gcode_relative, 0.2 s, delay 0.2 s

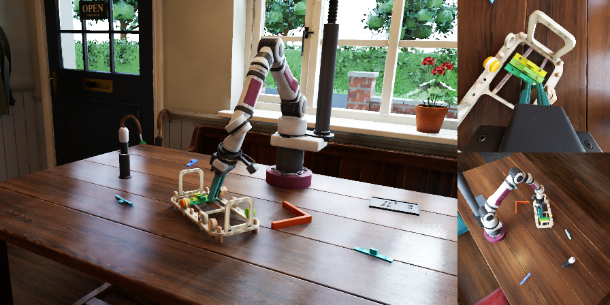R 393 -95 50, -12 -38 -92, -99 3 12, 12. Camera 1375 488 471, -85 -46 -24, -49 87 3

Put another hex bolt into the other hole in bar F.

G91 G1 X1.1 Y26.3 Z22.0 A2.1 B-0.1 C1.8 S12.0
